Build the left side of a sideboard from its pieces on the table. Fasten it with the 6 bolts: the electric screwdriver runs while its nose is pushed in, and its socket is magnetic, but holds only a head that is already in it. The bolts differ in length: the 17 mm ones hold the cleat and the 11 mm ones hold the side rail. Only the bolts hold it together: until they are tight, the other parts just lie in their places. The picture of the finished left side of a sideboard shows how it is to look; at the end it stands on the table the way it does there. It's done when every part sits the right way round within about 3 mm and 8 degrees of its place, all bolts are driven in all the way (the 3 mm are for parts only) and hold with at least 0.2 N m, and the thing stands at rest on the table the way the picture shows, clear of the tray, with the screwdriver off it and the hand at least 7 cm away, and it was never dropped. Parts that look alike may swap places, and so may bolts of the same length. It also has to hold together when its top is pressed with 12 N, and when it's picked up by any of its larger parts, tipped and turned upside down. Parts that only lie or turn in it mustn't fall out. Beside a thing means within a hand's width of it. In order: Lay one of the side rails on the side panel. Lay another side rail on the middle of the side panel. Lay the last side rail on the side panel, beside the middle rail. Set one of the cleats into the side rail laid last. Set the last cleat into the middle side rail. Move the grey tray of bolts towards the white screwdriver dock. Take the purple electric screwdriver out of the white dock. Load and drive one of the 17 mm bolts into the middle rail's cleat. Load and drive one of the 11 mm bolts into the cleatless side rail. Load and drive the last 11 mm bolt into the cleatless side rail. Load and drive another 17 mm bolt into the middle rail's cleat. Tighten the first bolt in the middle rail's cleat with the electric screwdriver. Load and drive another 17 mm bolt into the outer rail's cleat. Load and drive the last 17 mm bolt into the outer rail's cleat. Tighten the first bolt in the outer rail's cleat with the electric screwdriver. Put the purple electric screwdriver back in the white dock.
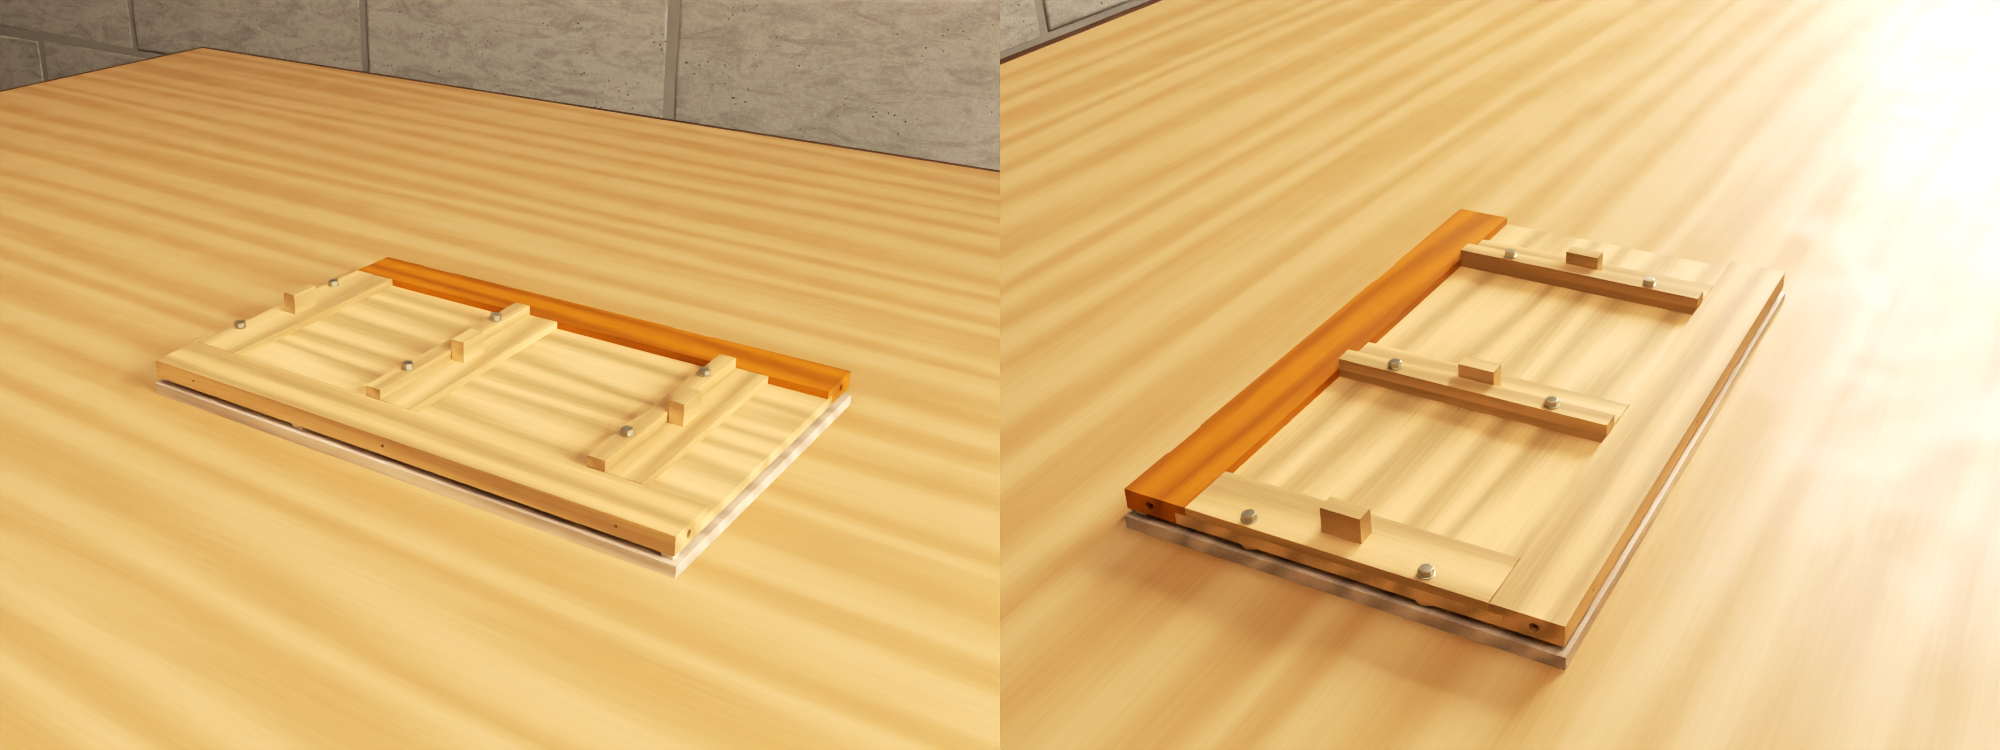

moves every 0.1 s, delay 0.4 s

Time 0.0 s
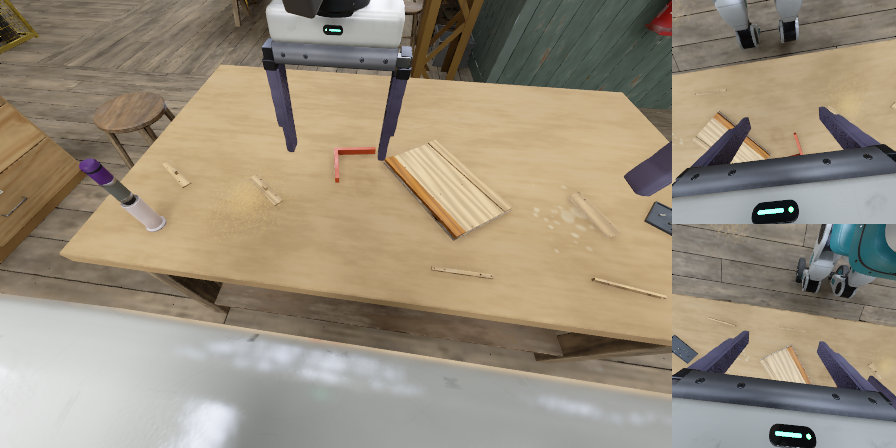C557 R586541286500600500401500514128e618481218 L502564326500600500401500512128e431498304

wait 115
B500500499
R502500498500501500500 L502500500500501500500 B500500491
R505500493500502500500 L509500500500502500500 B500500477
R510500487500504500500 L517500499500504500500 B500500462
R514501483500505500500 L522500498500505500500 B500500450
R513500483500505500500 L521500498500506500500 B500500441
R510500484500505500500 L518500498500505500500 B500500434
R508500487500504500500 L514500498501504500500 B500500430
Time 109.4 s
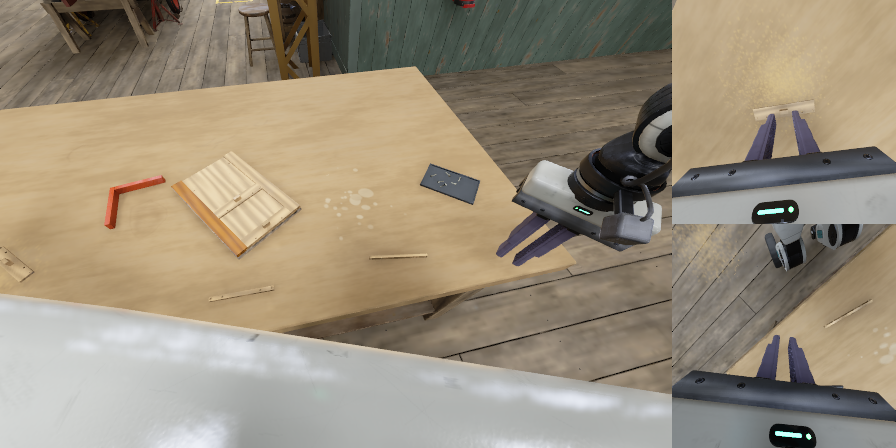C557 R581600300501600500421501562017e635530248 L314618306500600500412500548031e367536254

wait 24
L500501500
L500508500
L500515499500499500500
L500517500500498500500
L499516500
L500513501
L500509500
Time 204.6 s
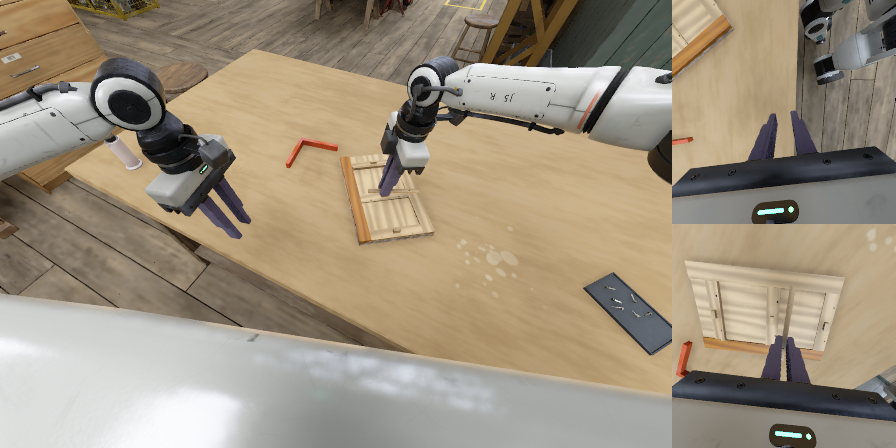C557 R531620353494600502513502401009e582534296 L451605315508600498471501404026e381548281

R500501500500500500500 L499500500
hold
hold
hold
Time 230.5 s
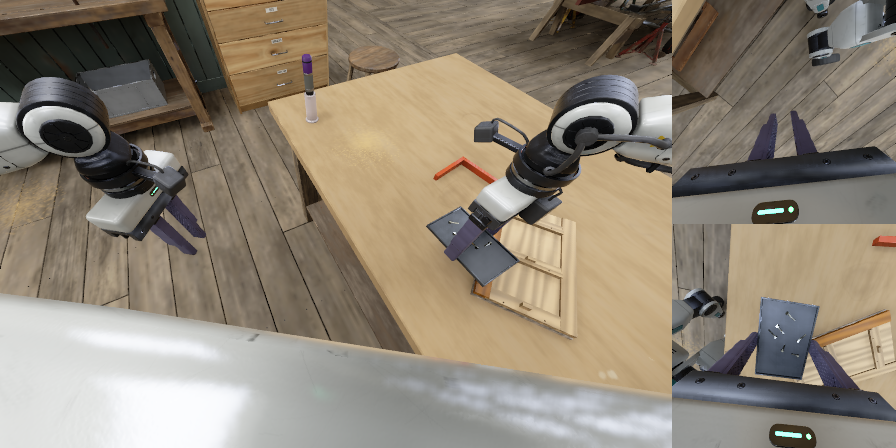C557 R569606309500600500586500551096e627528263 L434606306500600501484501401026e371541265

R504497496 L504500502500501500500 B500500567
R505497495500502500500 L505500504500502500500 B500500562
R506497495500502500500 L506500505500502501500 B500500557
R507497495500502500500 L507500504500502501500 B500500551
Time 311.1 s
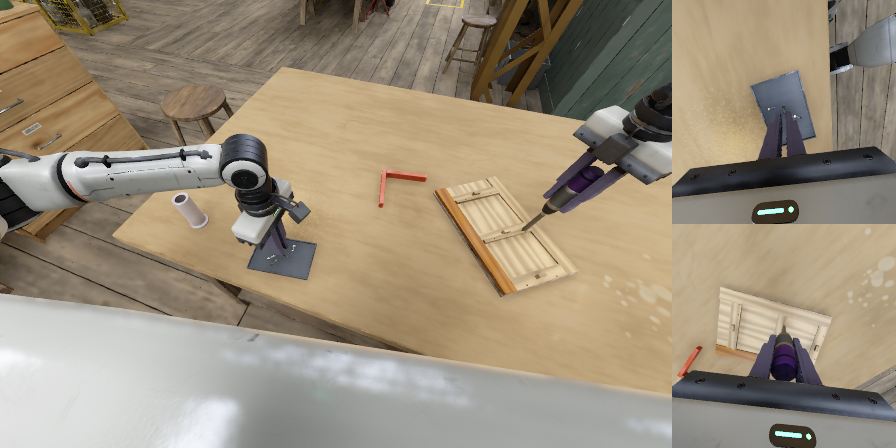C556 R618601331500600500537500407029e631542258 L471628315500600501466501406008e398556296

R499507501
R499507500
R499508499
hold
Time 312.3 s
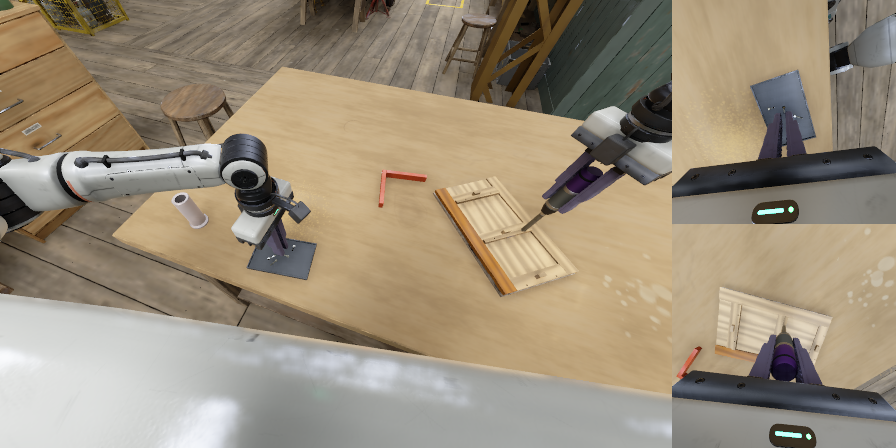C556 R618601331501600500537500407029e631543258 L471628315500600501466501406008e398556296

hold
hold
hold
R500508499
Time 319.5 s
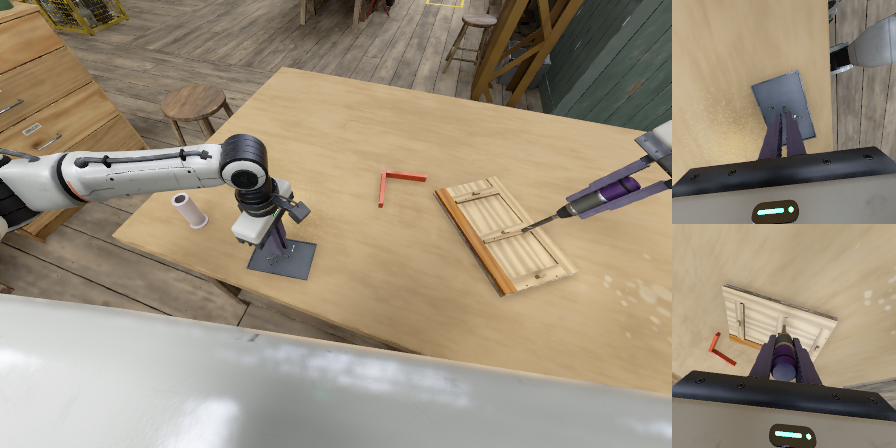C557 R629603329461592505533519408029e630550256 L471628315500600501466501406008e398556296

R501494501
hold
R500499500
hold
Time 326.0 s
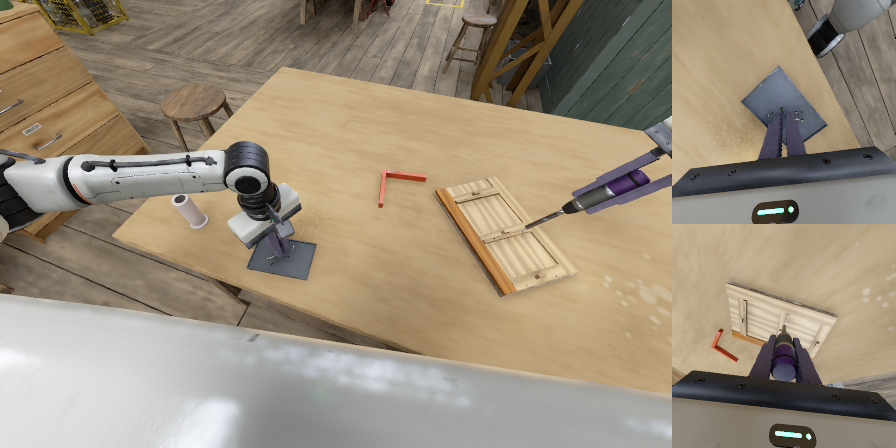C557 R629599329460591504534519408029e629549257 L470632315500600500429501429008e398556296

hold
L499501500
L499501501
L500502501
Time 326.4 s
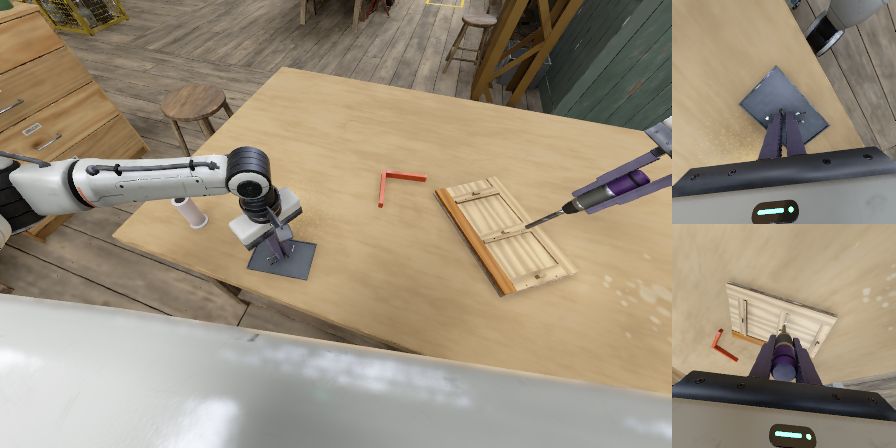C557 R629599329460591504534519408029e629549257 L470634315500600500429501429008e398557296

hold
L500501499
L500500500
hold
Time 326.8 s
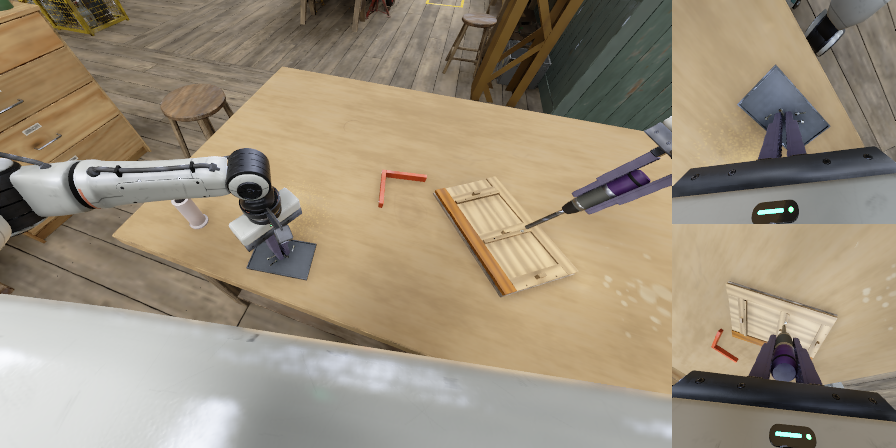C557 R629599329460591504534519408029e629549257 L469635316500600500429501429008e398557296

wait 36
L500501500500500500492
hold
hold
hold
hold
hold
hold
hold
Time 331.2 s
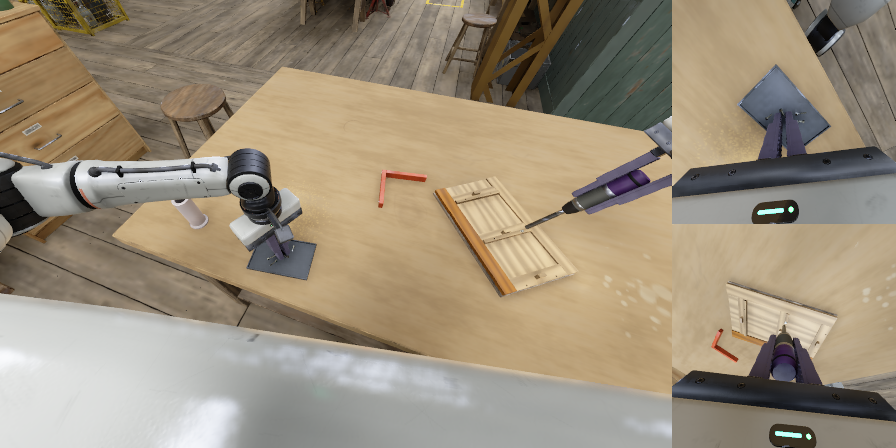C557 R629599329460591504534519408029e629549257 L470635316500600500429501429002e398558296

R500498500 L500500500
R500490500 L500495500
R497482499501498500500 L501488501499499499500
R487479498506492502500 L506481503498497495500
R475481498511485504500 L514479506496495490500
R464490498514482505500 L524486510494493488500
R455499499514481505500 L533495513494493488500
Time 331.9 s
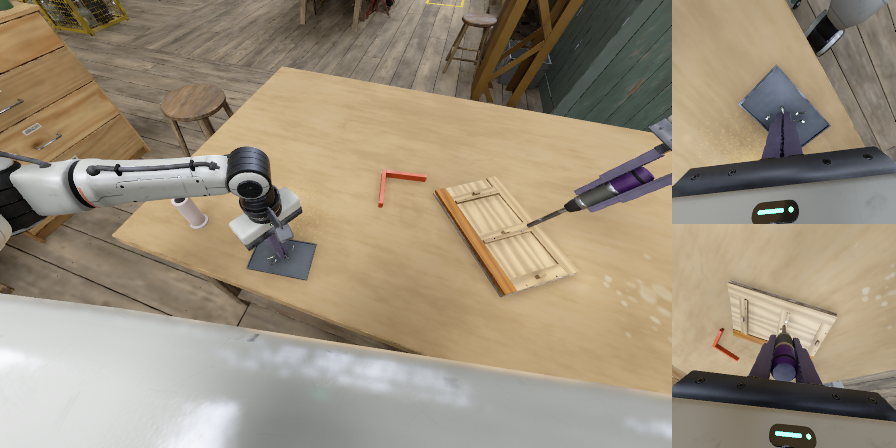C557 R628596329460591504535520408029e630547257 L470632316501600500430501429002e398557296

R453502499515481504500 L537499514494493488500
R452502499516482504500 L537499515493493488500
R451502499516483504500 L536499515493493488500
R451501499516483503500 L535500515494494489500
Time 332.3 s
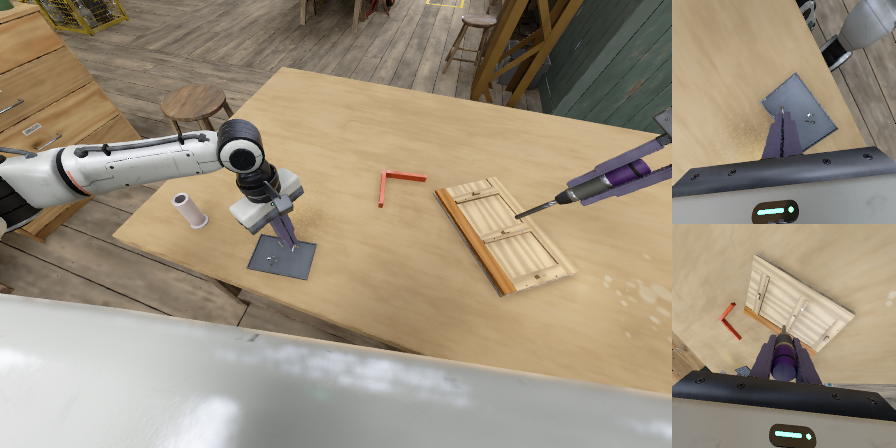C556 R614591328453587510555538426029e633550250 L480626320518598493437506422002e399557297

R452502498516483503500 L536501515494494489500e520509507
R453503497517483502500 L539500514493493489500
R454505498518483502500 L539501514492493489500
R455505500518484502500 L537502515492494489500
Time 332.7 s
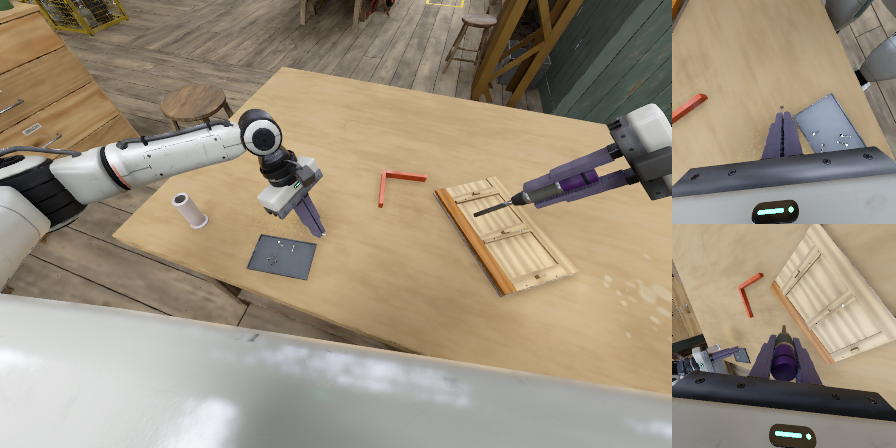C557 R592593327445582517569556454029e634554243 L496626327535592485447507416002e408562300

R456505500518485502500 L534501515493495490500
R457504499518486501500 L530499512494495491500
R460504499516488501500 L524495507495495492500
R467504500512490500500 L519491503495496494500
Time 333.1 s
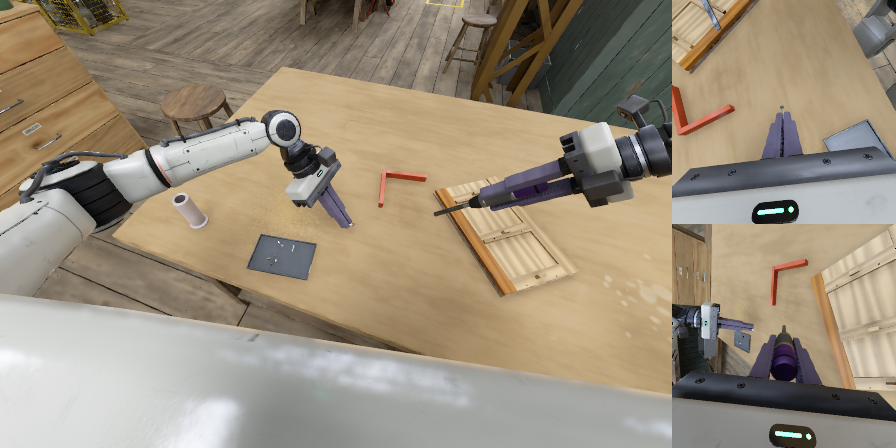C557 R572595326438575523575566489029e634558240 L513626334552583478456504410002e420567303

R478506501507494500500 L513490500497498497500
R488506502504497501500 L509492497
R494503501 L504495498500500499500
L501498499
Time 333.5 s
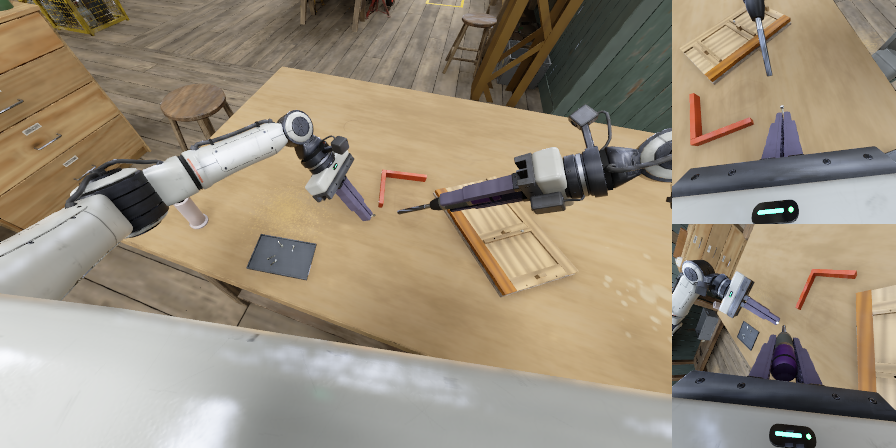C557 R555597326432568528574565519029e631564241 L524624337563573475462500407002e428570304

R500500500
hold
hold
hold
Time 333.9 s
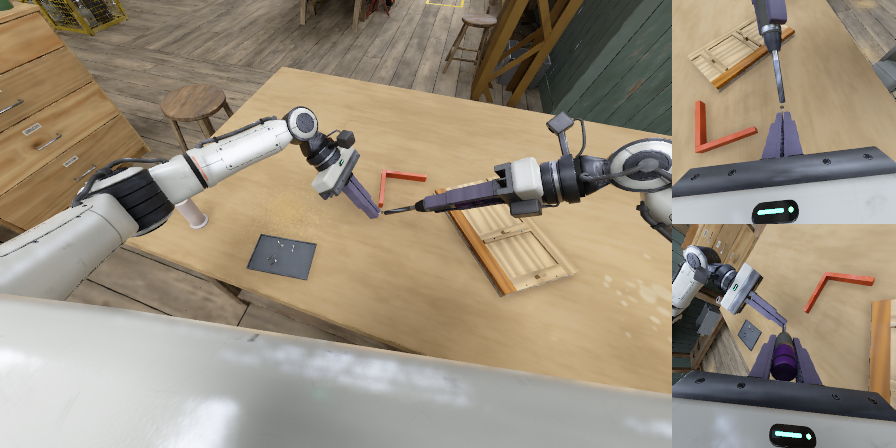C557 R551599326431567528572565523029e630566242 L527622337564572474463500407002e429570304

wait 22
L501499499
L503498498
R501499500 L503498498
L503498498
L503497498
R500499500 L503497498
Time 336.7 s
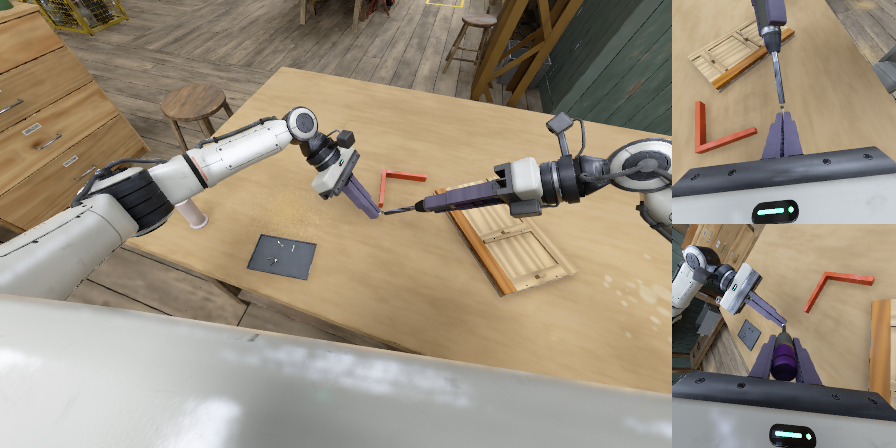C557 R551599326431567528573565523029e630566242 L527622336564572474463500407002e429570304

L503497498
L504498498
hold
L504498498
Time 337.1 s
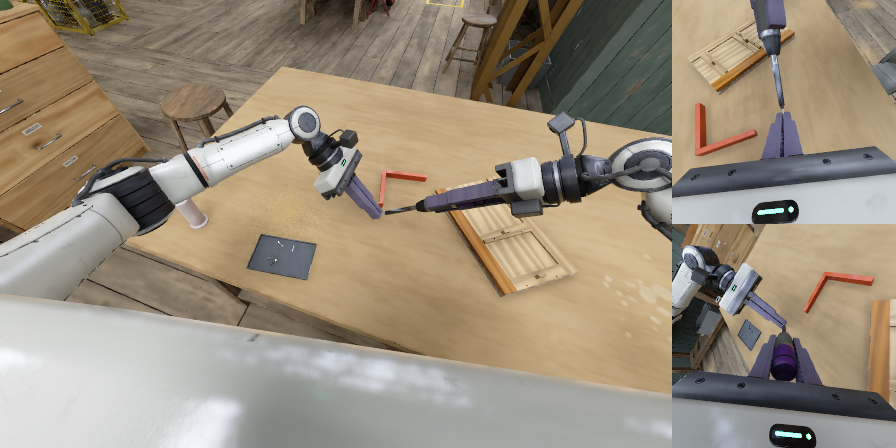C557 R552599326431567528572565523029e630566241 L528621336564573474463500407002e429569304

L503498499501500502500
L502497499502500505500e503490505
L501495500503500507500
R500502500499501499500 L500495500504500510500
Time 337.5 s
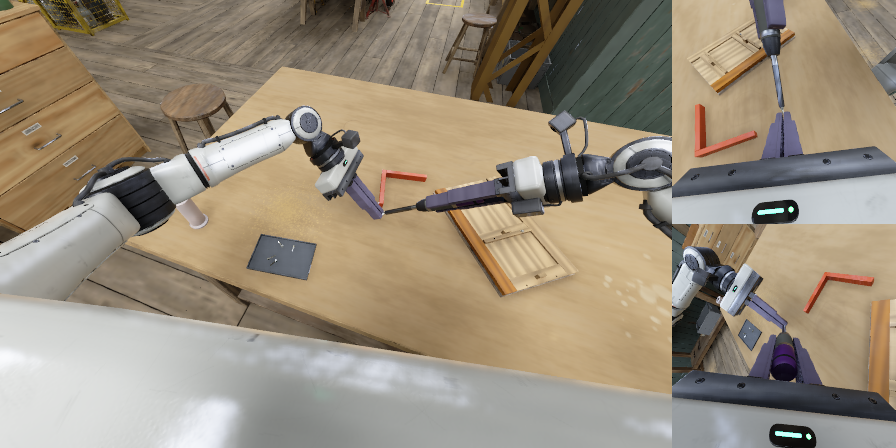C557 R551599326431567528572565524029e630566241 L529621335564573474463500407002e430569304

R500502500493506501500 L500495500504500509500
R500502500487512503500 L501495500503500506500
R500503500482517505500 L501496499502501503500
R500503500479520507500
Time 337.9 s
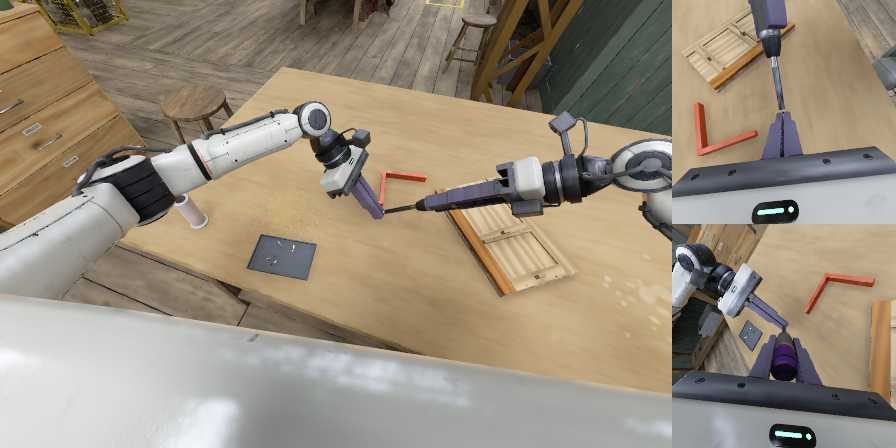C557 R551599326430566528572566523029e630566241 L529621335554581478463500407002e432564307

R500503500478522507500
R500503500477522507500
R501503500477522507500
R501503500477521507500 L501497500
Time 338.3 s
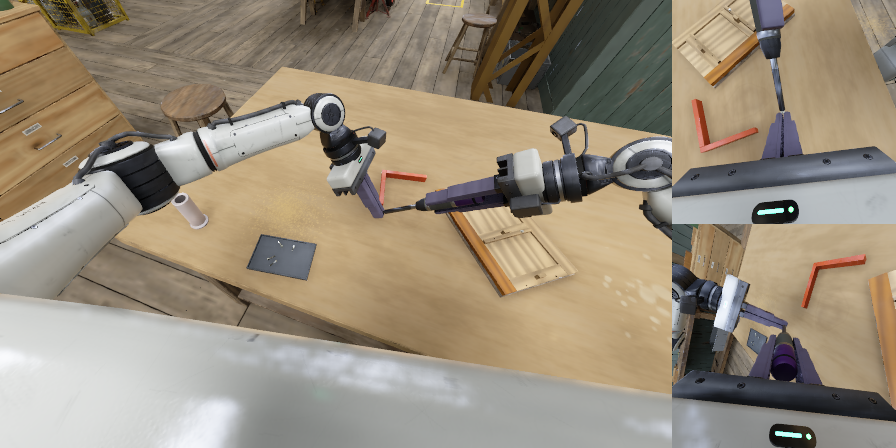C557 R551598326430566528566575489029e631565241 L529620335548586481463500407002e434562308

R500503501477521506500
R500503501477522506500 L501497500
R501503500477522507500
R501504500478521507500 L502496499
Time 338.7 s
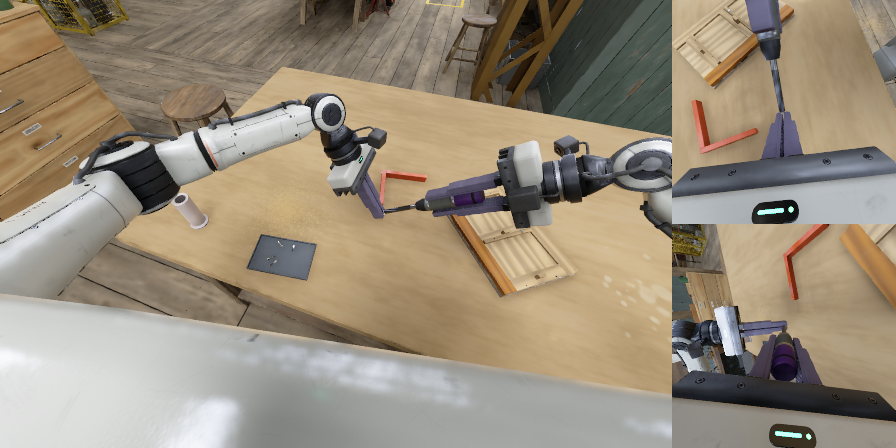C557 R551598326430565528545571446029e631565241 L529620335548586481462500407002e434562308

R501504500485513503500
R501504500494505499500
hold
L501497500499500499500
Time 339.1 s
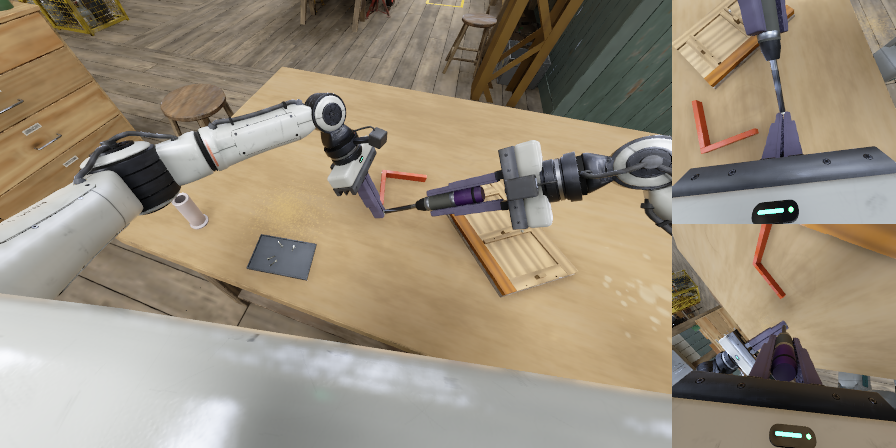C557 R550598327430565528514551415029e631564242 L529620335548586481463500407002e434562308

hold
hold
hold
hold
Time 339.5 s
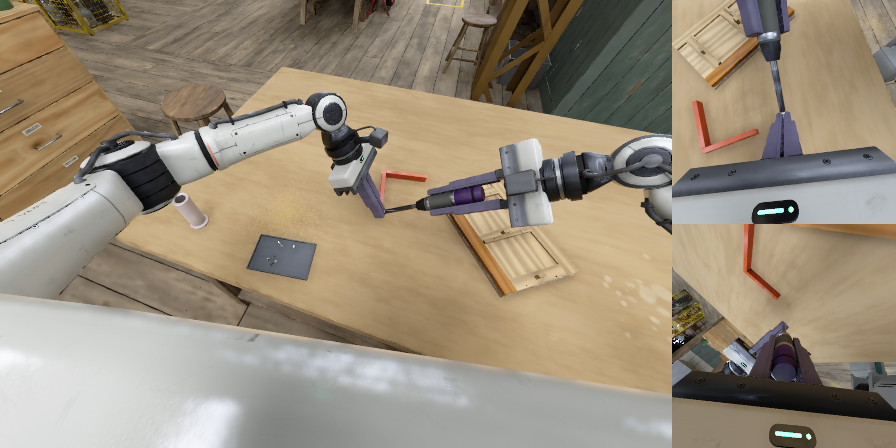C557 R550597327430566528510548413029e631564242 L529620335548586481463500407002e434562309

hold
hold
hold
hold
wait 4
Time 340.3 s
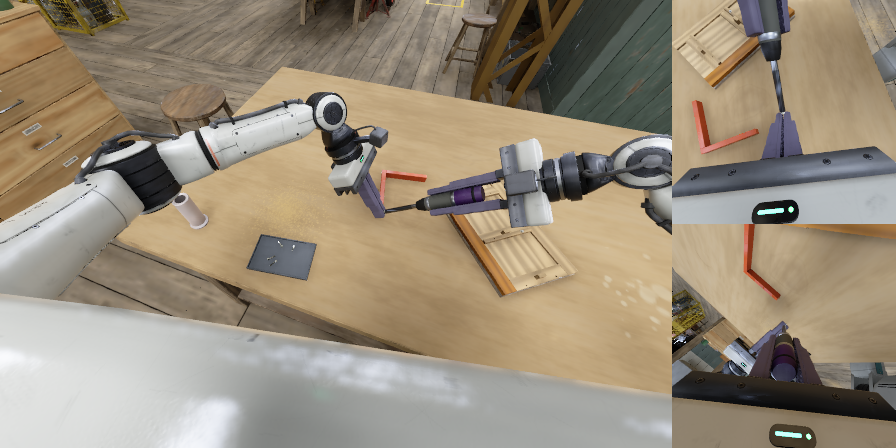C557 R550597327430566528510548413029e631564242 L529620335548586481463500407002e434562309

hold
L500498500
L498500500500500499516
L498501500
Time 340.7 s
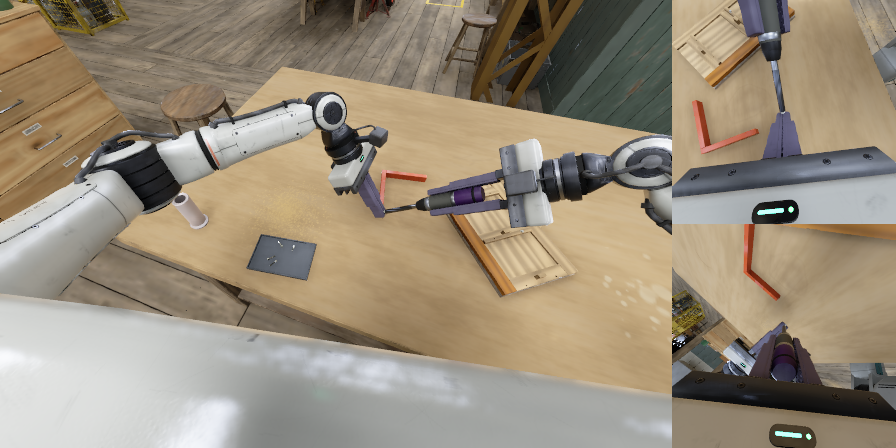C557 R551598327430566528510547413029e631563242 L529620335548586481463500407000e434562309

L499501500
hold
hold
L498500500
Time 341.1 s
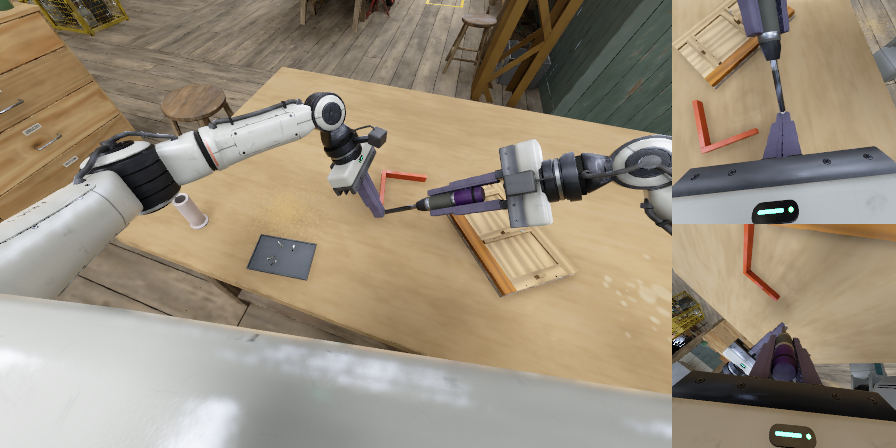C557 R551599327431567527510547412029e631564242 L529620335549585481463500407010e434562308

L497499501
L497497501
L498495501
L498495501
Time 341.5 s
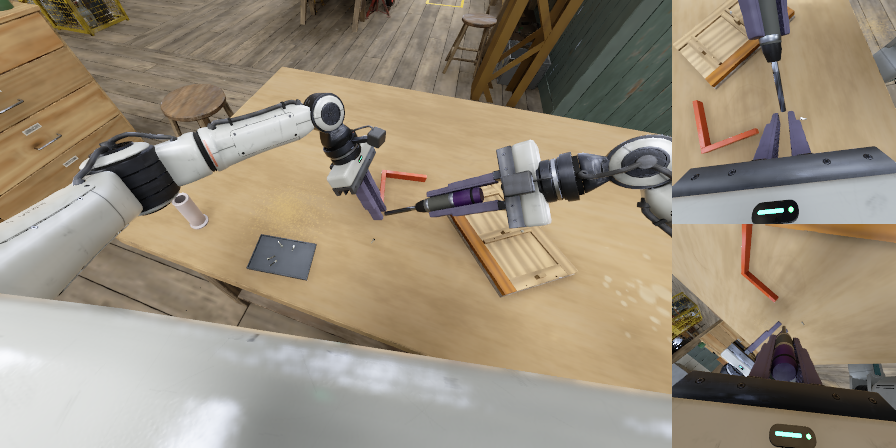C557 R550599327432568528511547412029e631564243 L529620335549585481463500407016e433562308

L498496501
hold
L499499500
hold
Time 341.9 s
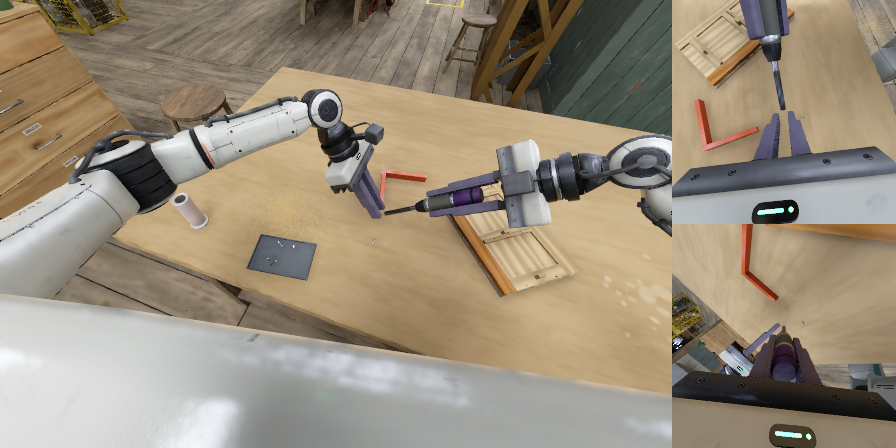C557 R550599327432568528511547412029e631564243 L528618336549585481463500407016e433561308

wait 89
R501498500 L500500499501502500494
R503496499 L500500499504506499500
R506492497 L500501498508513498500
R508489495 L499502498512520498504
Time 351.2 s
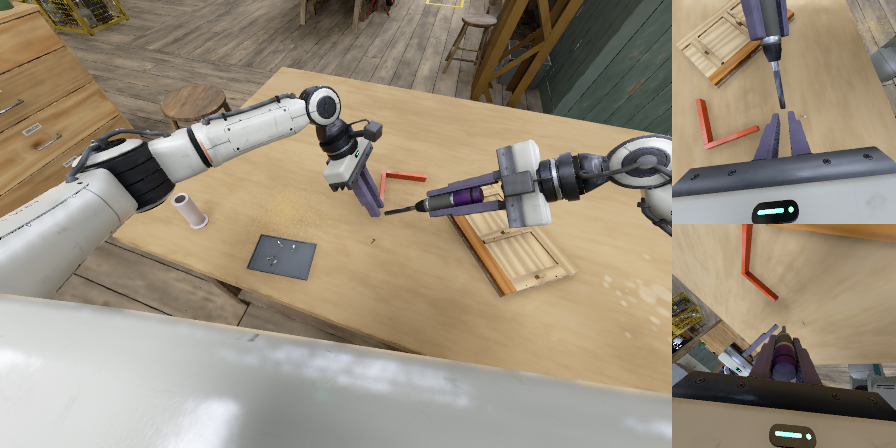C557 R550599327432568528511547412029e631564243 L527617336549585481463500407016e432561308

R510485494499500499500 L500502497515526498500
R512482492499500497500 L500501497516529497500e503495502
R513478490498500496500 L499502496516531497500
R514476488497500495500 L498503496517531497500
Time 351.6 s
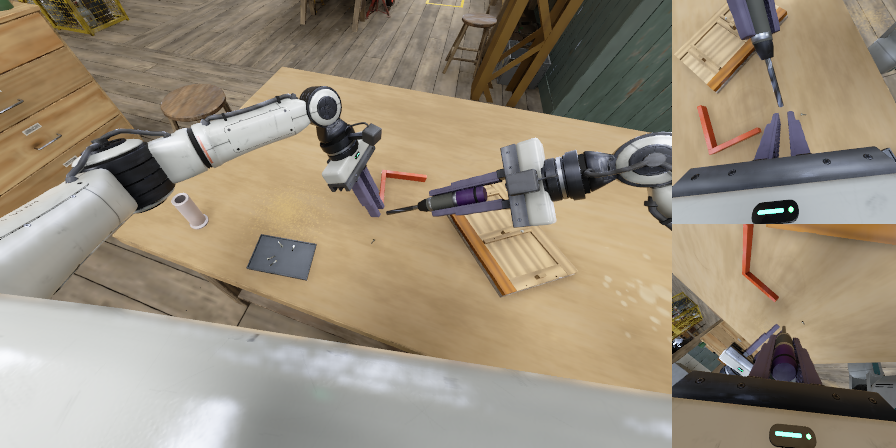C557 R552596326432568528510547412029e632562241 L527618335547586481450509414010e433561309

R514474488498499494500 L499503496517532497500
R515474487498499494500 L499503496516532498500
R515476487497500494500 L499502497515532498500
R514477489497500494500 L499502497514532498500e503495503
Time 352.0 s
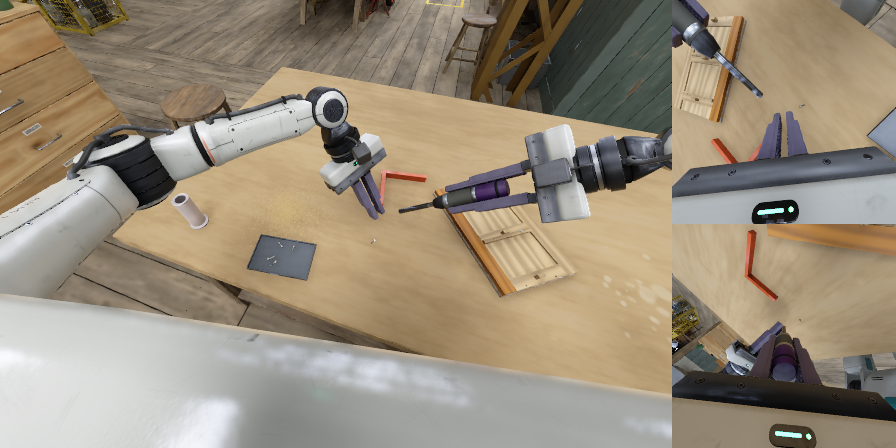C557 R558588322435572526513544411029e635556239 L526619334543589482419529450010e433560309

R513478489497500494500 L499503497514533498500
R513478489497500494500 L499503497514533498500
R514477489498500494500 L499502497514533499500
R514477488498500494500 L499503497513533499500
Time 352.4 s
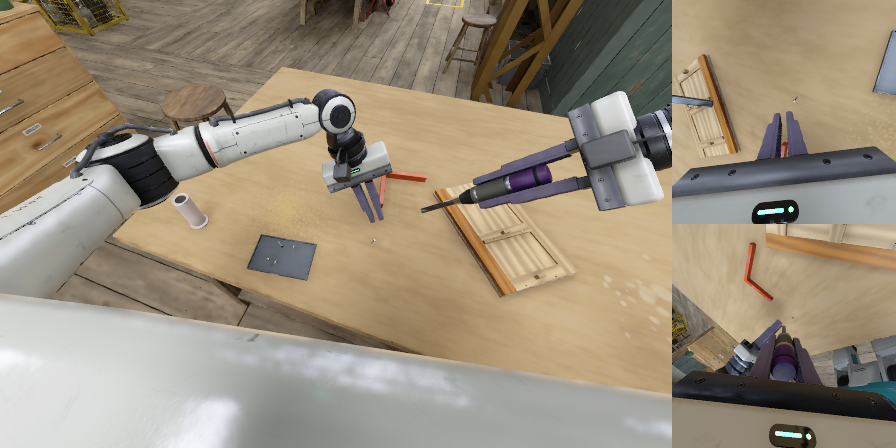C556 R565577317443579523517539410029e636550239 L525620333538591485408539503010e435559310

R514477487497500494500 L499503496512533499500
R514478486497500494500 L499503496512534499500e503494502
R513478485497500494500 L499503496512534499500
R512478486497500494500 L499503497511534499500
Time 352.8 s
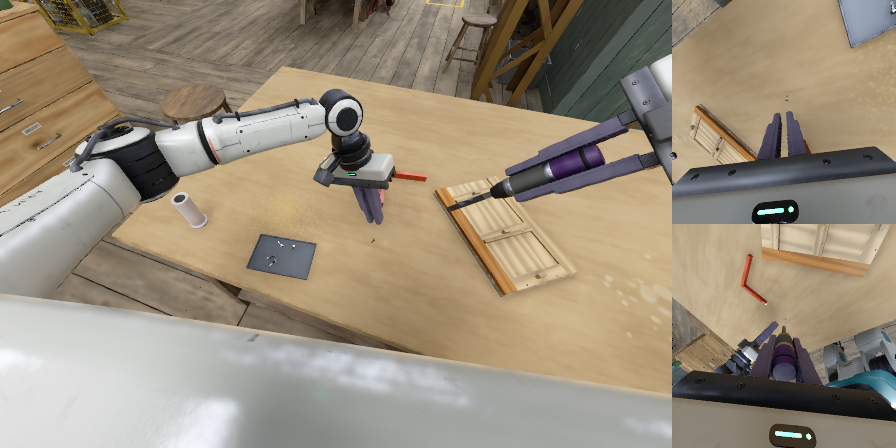C557 R571567312451585520520534408029e637545241 L525621332532594487424534555010e436557310

R512478487497499493500 L499502497511534500500
R512480487497500493500e499484506 L499502497511534500500
R511484487497500492500e500481503 L499503496510534500500
R511490487496500490500e499481504 L499503497509534500500
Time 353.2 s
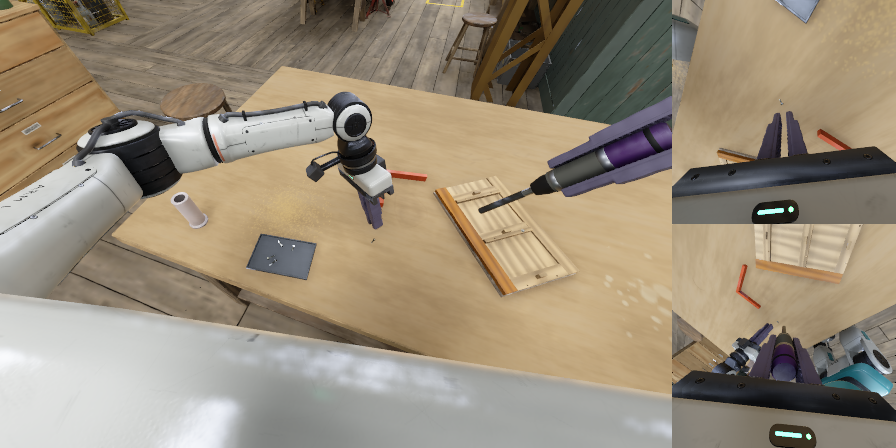C557 R577556305459590517523528407029e636541244 L525623331527596488463521591010e438555311

R508500490495500488500e498483505 L498503497509534501500
R504513494495500488500 L498503496508535501500e504498502
R500523496495500490500e498495504 L499503496508535501500
R497526500496500492500e499494501 L499502496507535501500
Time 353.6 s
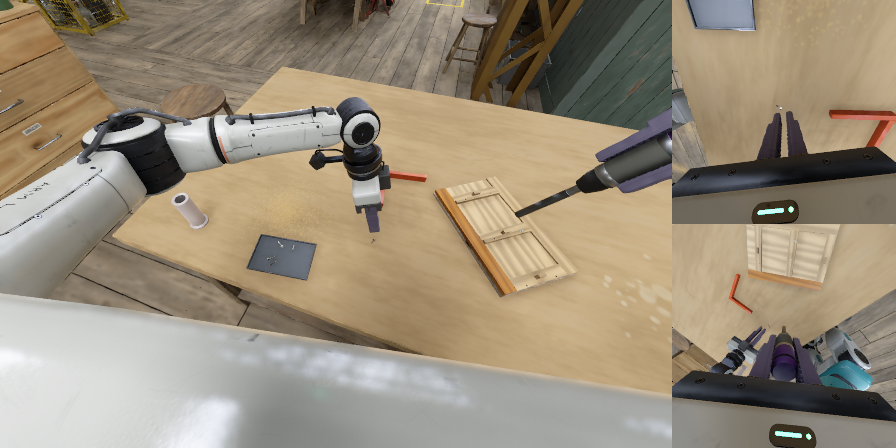C556 R582550300470595512526521406029e636534246 L525625330521597491515506599010e440554311

R495526501498500493500e500493500 L500500497507535501500
R495526501498500494500e499497500 L499502496506535501500
R495523501498500496500 L499502497506535501500
R496519502498500497500 L498503496505535502500
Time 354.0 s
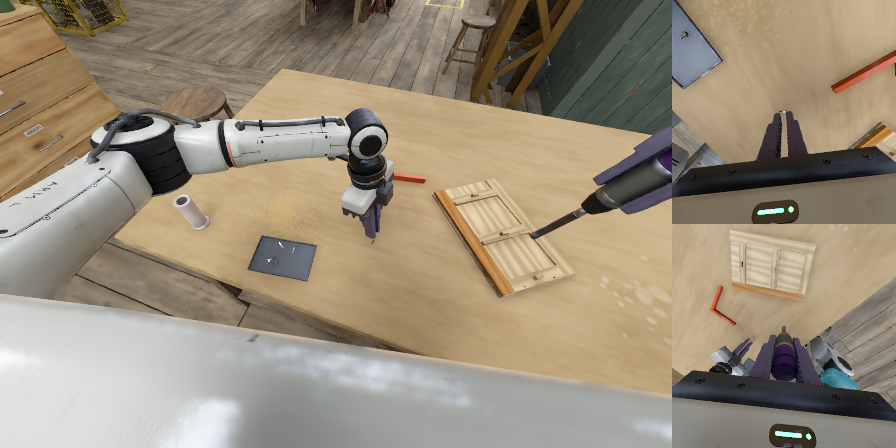C557 R583558297487599505529508405029e635532248 L525627328515599494564495577010e442554311

R497515502499500497500 L499501497505535502500e507492501
R498513501499500497500 L499503497505535503500
R497510501 L499503497504536503500
R497508501500500499500 L499503498503536502500
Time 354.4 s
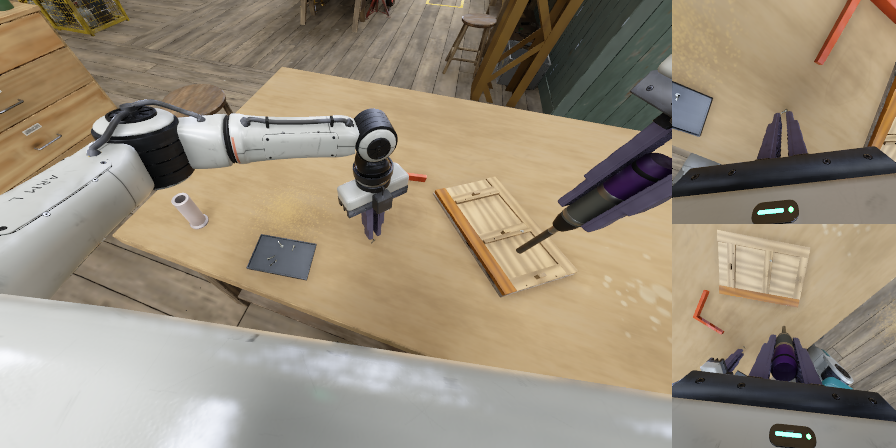C557 R581567298496600502529503404029e634530249 L525626327510599496594492532010e445551312

R498505500500500499500 L500502498503533502500
L500502498502530503500
L500503498501525503500
L500503499501518501500
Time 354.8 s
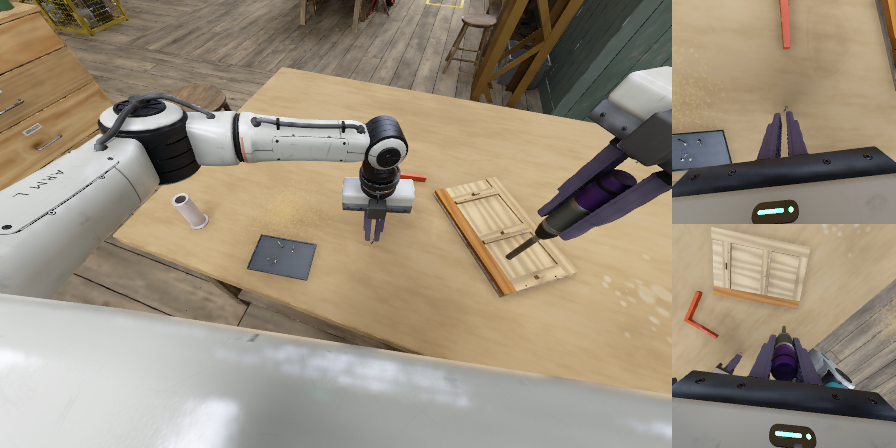C557 R580574298499600500529501404029e634532251 L525628325504600498597495477010e448550312

L500503499501511500500
L499502500500505501500
hold
hold
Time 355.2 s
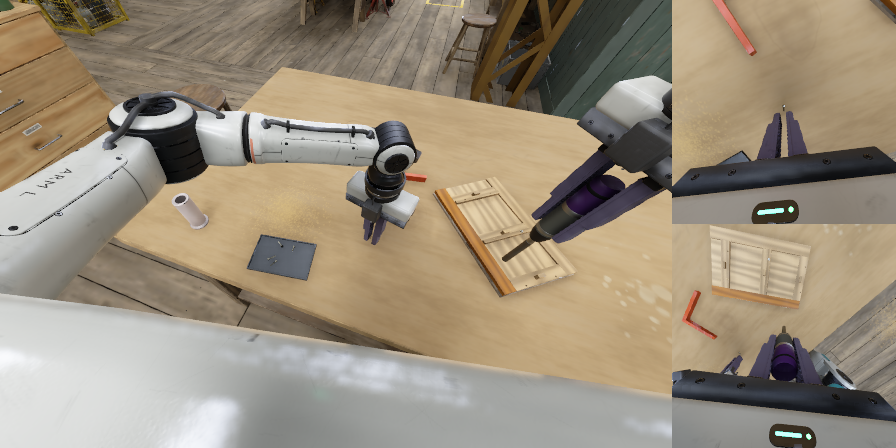C557 R580575298500600500529500404029e634532252 L525629324500600500579500439010e450549312

hold
hold
hold
hold
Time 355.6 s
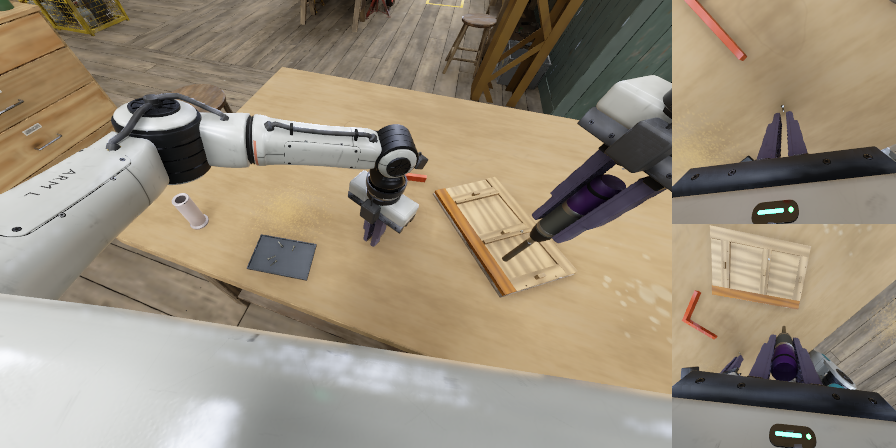C557 R580575298500600500529500404029e634532251 L525629324499600500574501433010e451549312

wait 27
L500502500500499499500
L500504500500498499500
L500505500501497500500
L501505499501497500500
L501505499500497500500e502499500
L500506500
L500505501
